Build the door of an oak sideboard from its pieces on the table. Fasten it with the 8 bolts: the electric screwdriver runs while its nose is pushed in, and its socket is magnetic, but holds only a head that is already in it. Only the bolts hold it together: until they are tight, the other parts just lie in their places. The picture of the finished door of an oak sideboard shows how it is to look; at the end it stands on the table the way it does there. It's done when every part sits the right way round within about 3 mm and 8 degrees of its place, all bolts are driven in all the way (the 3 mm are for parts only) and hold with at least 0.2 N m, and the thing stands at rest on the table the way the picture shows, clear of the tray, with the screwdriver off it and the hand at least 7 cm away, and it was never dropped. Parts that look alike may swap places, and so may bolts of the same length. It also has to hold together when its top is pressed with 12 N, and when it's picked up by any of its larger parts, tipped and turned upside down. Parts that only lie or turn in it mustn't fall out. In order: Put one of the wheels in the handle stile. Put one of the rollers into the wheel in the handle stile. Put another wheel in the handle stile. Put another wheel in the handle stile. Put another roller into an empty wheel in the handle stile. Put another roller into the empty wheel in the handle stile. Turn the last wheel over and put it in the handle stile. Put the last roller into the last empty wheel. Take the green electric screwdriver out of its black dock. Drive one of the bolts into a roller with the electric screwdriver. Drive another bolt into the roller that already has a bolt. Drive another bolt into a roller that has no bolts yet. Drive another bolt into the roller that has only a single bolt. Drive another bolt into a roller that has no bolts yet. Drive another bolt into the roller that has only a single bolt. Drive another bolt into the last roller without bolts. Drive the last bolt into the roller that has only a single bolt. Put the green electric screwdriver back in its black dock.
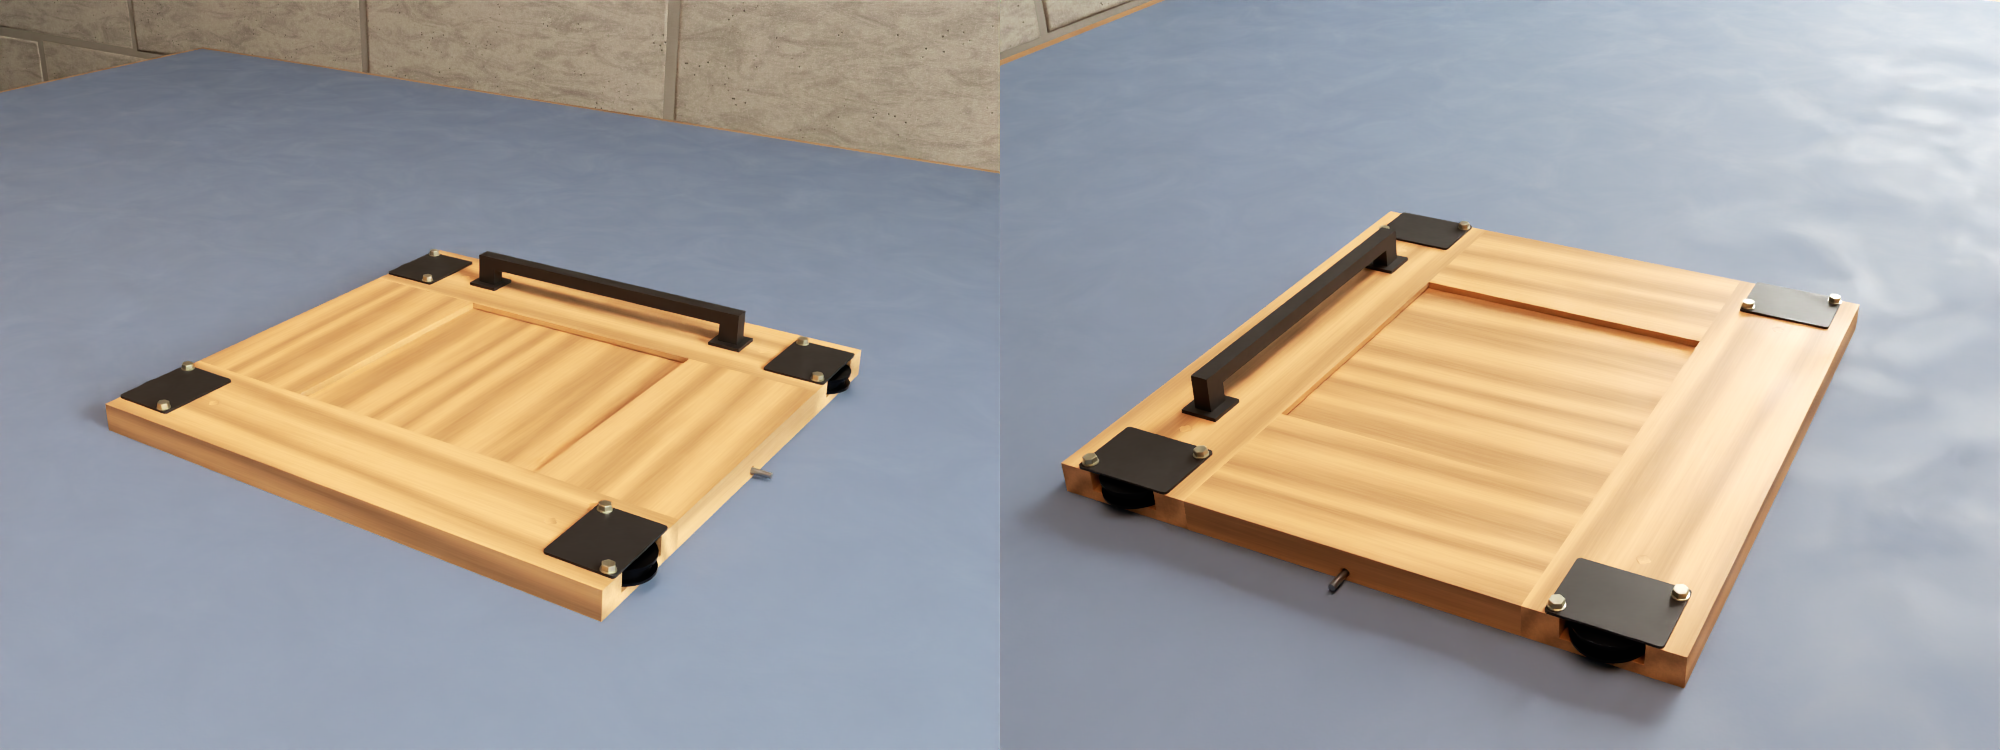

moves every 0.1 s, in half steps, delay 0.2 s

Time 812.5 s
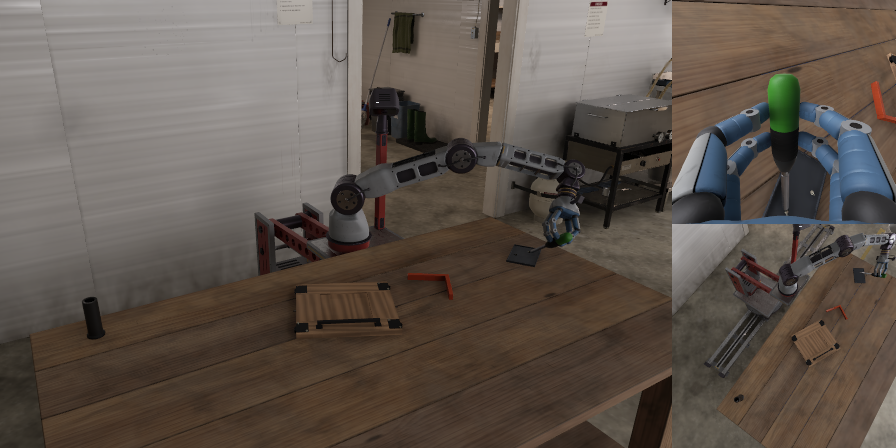C522 R684692682472569434408460498024t519480646i518521646m482521645r482480646e608637736

hold
hold
Rt500530485
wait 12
R501500502503498501500
R507504510503492501500
R508506516503488501500
R503506516
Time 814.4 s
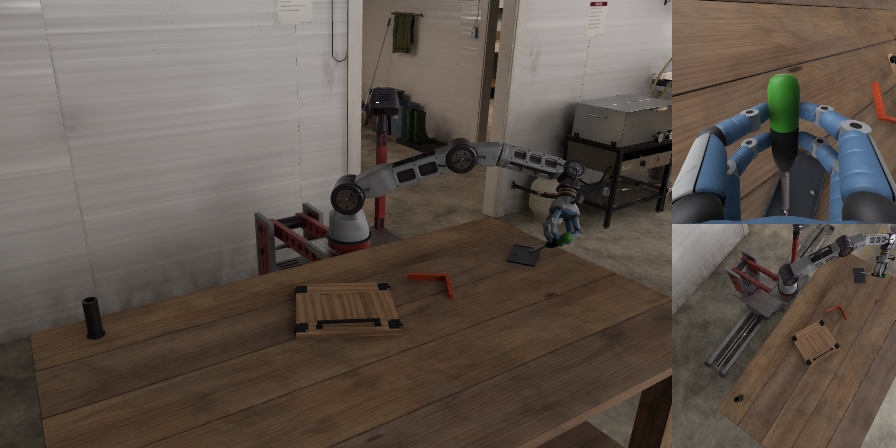C522 R684692682472570434408460496024t518480646i518521646m482521645r482480646e608636736

R499502512r500540477
R499502507
R498500505
R497504504
R499502503500498500500
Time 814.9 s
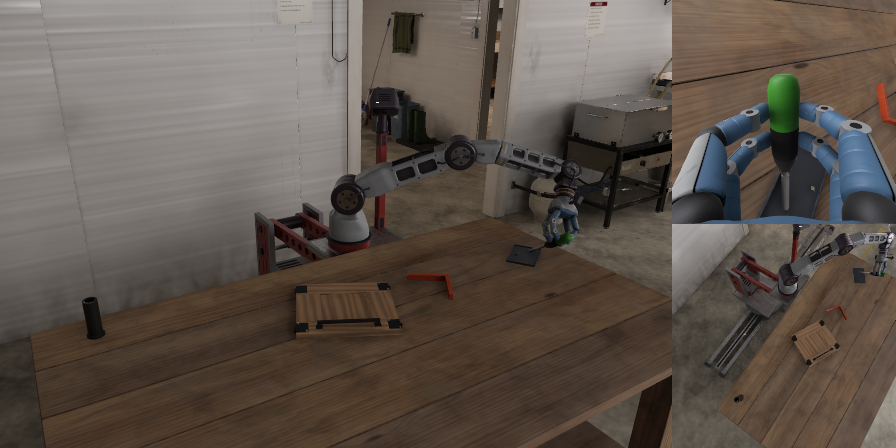C522 R685694685475570433409460491024t518480646i518521646m482521645r482480646e608634738

R504500509500492500500
R509498518500484500500
R510498526500478500500
R513498527499474498500
R514500529499472498500
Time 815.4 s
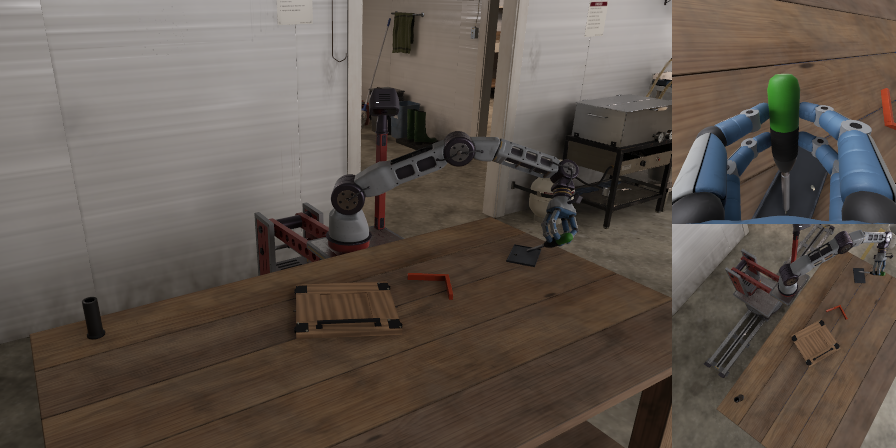C522 R686695687479570432410460486024t518480646i518521646m482521645r482480646e606631740

R513498527500472500500
R515498526500472500500
R515498526500472500500
R513498527502472499500t500530484
R511500528502472499500
